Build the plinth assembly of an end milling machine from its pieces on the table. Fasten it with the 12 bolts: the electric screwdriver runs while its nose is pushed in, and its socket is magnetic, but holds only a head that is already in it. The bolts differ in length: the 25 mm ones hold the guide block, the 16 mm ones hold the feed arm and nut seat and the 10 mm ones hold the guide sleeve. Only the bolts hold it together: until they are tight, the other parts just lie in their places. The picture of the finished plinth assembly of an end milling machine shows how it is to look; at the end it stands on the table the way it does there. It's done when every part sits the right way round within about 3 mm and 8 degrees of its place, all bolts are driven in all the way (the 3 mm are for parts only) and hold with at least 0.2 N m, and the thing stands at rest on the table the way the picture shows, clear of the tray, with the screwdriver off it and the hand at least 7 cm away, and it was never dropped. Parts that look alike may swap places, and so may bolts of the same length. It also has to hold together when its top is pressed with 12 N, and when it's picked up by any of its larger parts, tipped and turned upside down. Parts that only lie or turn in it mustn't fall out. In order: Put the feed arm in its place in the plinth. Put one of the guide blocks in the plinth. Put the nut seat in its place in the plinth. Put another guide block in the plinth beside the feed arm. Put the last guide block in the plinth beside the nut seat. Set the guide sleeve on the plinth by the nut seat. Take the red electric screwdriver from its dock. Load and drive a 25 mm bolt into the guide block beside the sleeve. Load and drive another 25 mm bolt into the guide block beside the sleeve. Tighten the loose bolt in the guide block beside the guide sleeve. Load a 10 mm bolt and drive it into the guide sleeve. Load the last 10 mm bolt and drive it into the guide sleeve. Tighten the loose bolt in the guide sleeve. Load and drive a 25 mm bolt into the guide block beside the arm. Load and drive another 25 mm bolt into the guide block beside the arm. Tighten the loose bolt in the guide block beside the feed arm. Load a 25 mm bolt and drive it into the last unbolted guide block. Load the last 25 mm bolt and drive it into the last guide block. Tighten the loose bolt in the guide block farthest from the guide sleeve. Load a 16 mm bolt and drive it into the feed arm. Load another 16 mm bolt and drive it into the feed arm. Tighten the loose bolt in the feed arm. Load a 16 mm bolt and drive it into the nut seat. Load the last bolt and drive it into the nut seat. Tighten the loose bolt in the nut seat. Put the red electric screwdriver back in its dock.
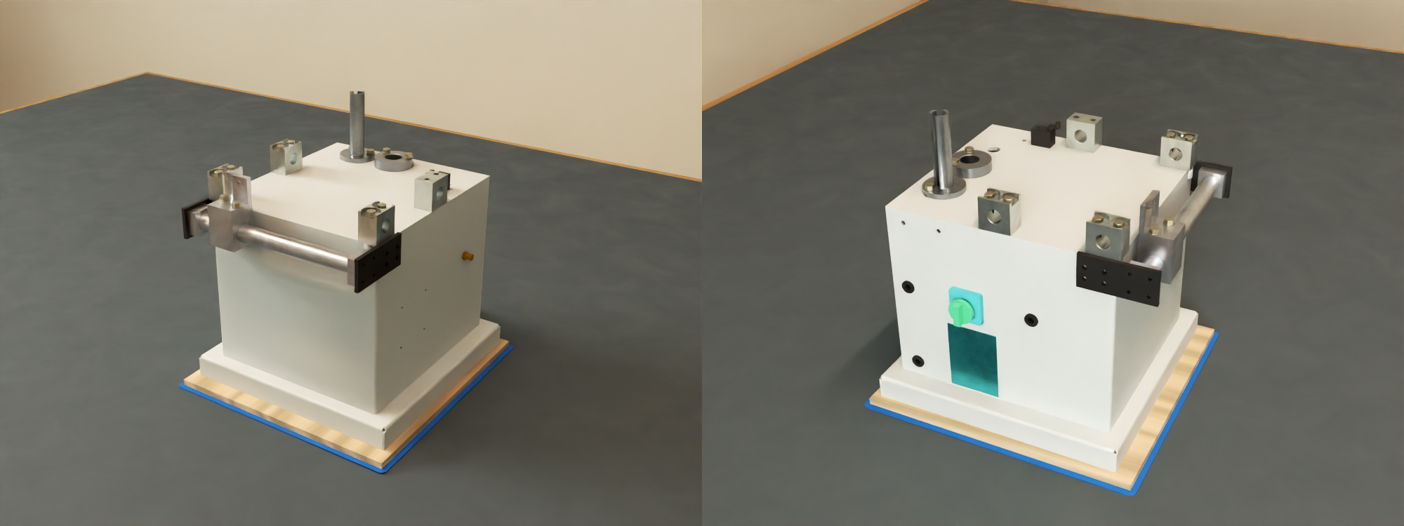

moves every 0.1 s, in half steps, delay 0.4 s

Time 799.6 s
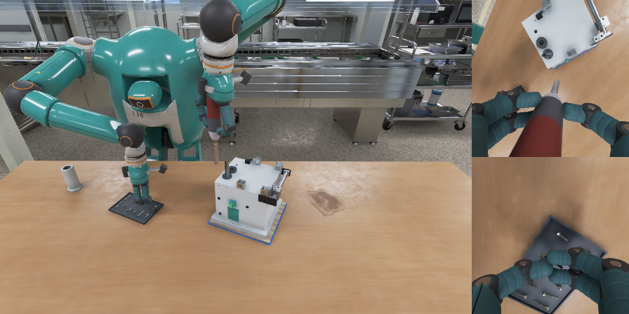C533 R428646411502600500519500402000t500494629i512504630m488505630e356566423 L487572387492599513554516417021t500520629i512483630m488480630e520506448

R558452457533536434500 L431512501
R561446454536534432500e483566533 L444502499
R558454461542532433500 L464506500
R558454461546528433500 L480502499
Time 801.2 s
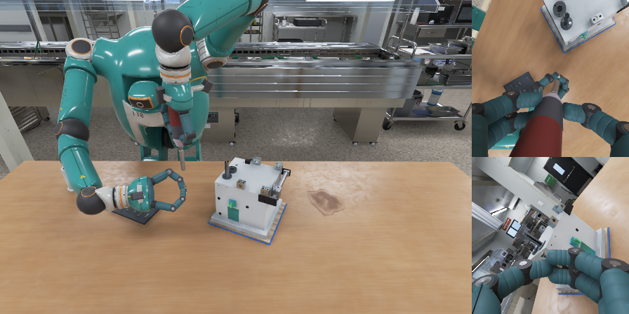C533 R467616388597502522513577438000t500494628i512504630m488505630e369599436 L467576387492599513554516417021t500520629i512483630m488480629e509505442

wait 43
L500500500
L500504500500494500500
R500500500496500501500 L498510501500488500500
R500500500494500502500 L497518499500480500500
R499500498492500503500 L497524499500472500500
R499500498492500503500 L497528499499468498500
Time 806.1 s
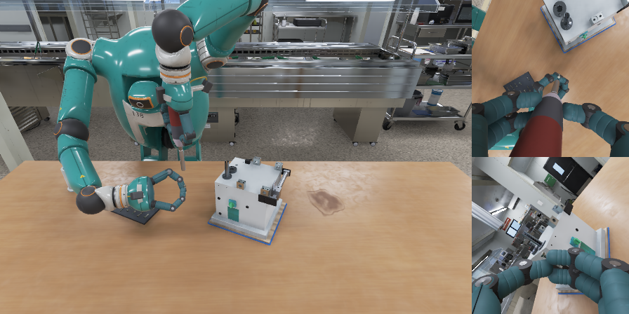C533 R466616388597502522513577438000t500494628i512504630m488505630e369599436 L467576387492599513554516417021t500520629i512483630m488480629e509505442

L499526498497470499500
R500502500498500501500 L499518498498478501500
L500510500500486500500e511508498
R500500500e497500499 L501504502500494500500
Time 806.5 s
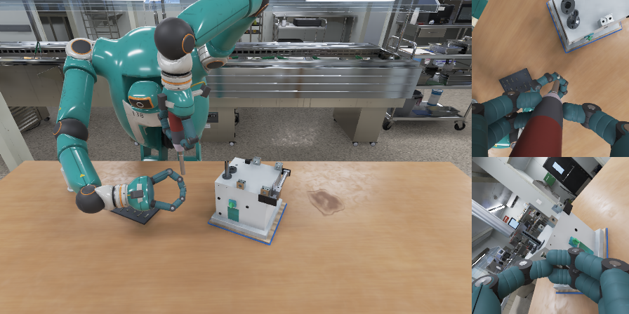C533 R466616387597504522511574434000t500494628i512504630m488505630e368599435 L466581386490599512567516428021t500520629i512483630m488480629e509506442

L500500500
hold
hold
hold
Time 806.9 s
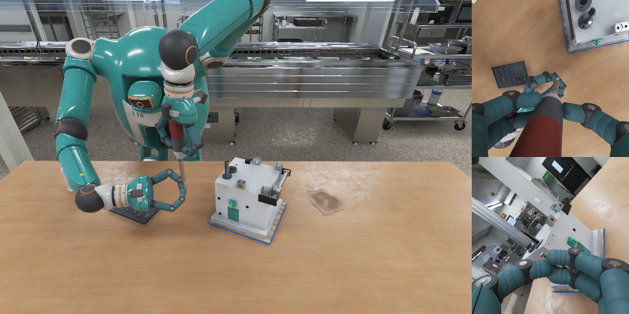C533 R466616387597505522511573433000t500494628i512504630m488505630e369598435 L466585386489599510577515438021t500520629i512483630m488480629e511507442

hold
hold
hold
hold
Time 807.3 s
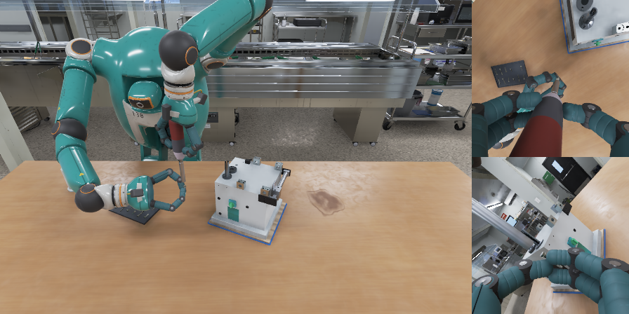C533 R466616387597505522511573433000t500494628i512504630m488505630e368599435 L466585386489599509577515438021t500520629i512483630m488480629e511507442

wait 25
Lm500510495
hold
hold
hold
hold
hold
hold
hold
hold
L500500500500498500500
L501504502500494500500
L502510503500490500500
L504512502t500488494
L501512502
L500508500
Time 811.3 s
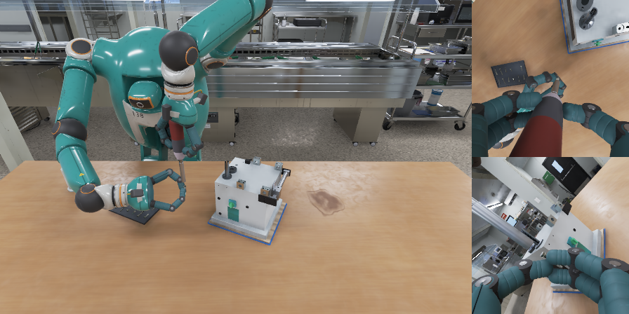C533 R466616387597505522511574433000t500494628i512504630m488505630e368599435 L466585386488599509578515439021t500520629i512483630m488480629e511507442

L500506500
L500504500
L500502500500498500500
L500500500500494500500
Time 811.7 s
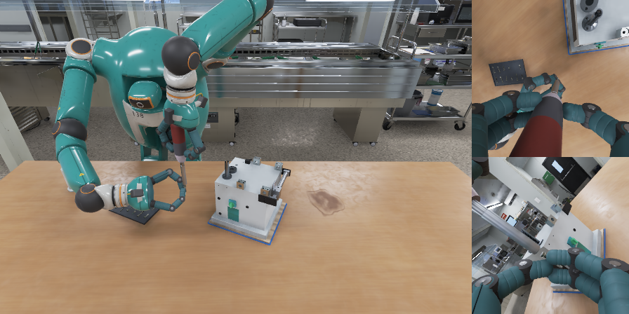C533 R466616387597505522511574433000t500494628i512504630m488505630e368599435 L466588387488599509580515442021t500520629i512483630m488480630e512508442

L500500500500492500500
Rm500499500 L500500500500506500500
L502498499500518500500
L500500500500502500500
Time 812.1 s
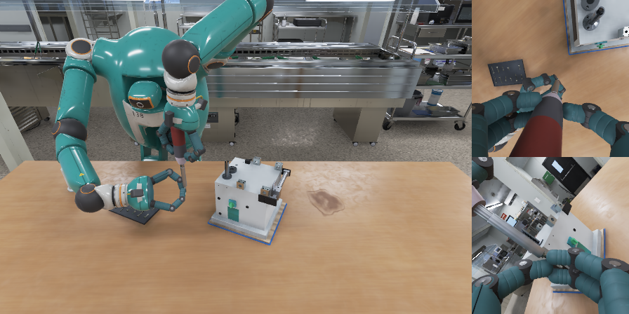C533 R466616387597505522511574433000t500494628i512504630m488505630e368599435 L466589387488599509581515443021t500520629i512483630m488480630e512508441

L498500504500482500500
Rm500499499 L501498504500496500500
L504498502500518500500e497500499
Re500500500 L502500499500508500500
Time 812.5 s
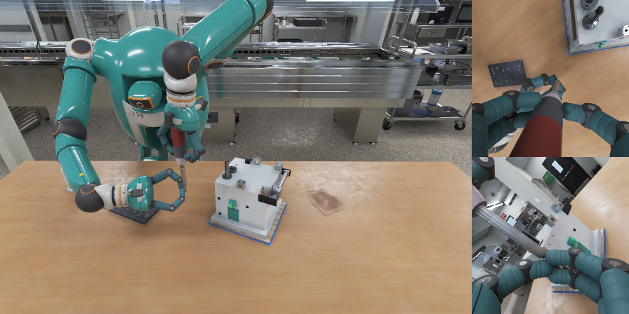C533 R466616387597505522511574433000t500494628i512504630m488505630e368599435 L466589386488599509578515439021t500520629i512483630m488480630e512509441

L499502498500488500500
R500494500 L499496498500494500500
L500504500502506499500
L500502500500504500500
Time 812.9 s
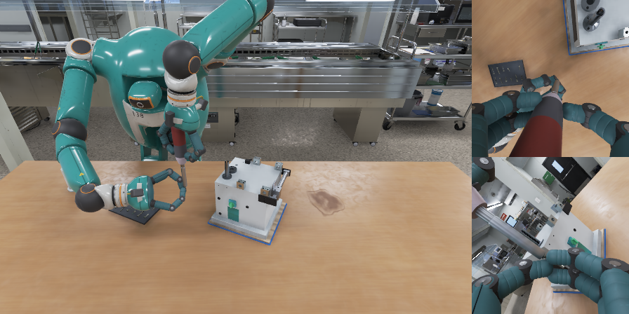C533 R466616387597505522511574433000t500494629i512504630m488504630e368599435 L467590387488599510578515439021t500520629i512483630m488480630e511508441

L498500501500494500500
L499500503
L501500502500500500500
L500498500
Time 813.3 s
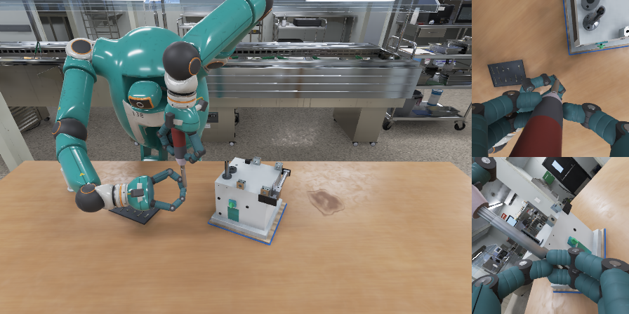C533 R467616388597505522511574433000t500494629i512504630m488504630e368599435 L466590387488599509580515441021t500520629i512483630m488480630e511508441

L500496500
L498492501
L499488503
L500488500
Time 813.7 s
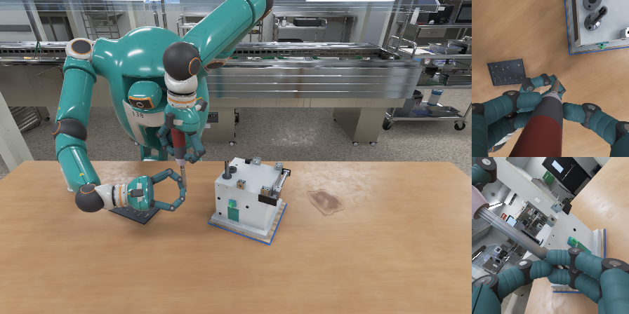C533 R466616387597505522511573433000t500494629i512504630m488504630e368599435 L466590387488599509581515443021t500520629i512483630m488480629e511508441

L500488500
hold
hold
hold
